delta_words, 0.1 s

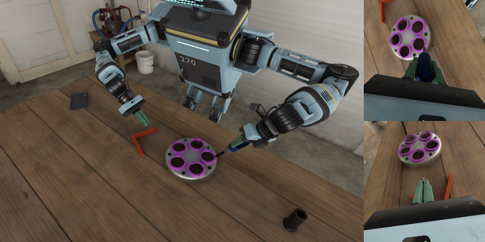R -137 611 666, 64 63 -43, -56 0 -83, 2. L 231 546 490, -41 87 27, 90 35 25, 33. Base. Camera 713, 3 67 75, 100 -4 0

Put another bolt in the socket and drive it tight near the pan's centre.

R right 0 close 2 L left 1 up 11 cw 1 close 33 B500500500
